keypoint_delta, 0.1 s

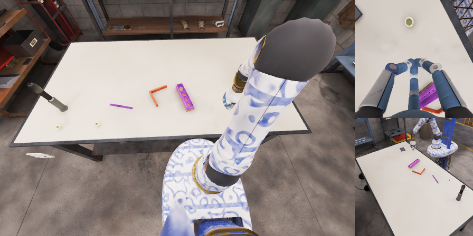R 287 608 412, 4 100 3, -93 5 -35, 0, tips 0 -6 147, 6 4 147, -6 5 147. Base. Camera 701, 0 88 48, 100 0 0

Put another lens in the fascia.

R534501472507500500507501500t500507496i491494494m508495495
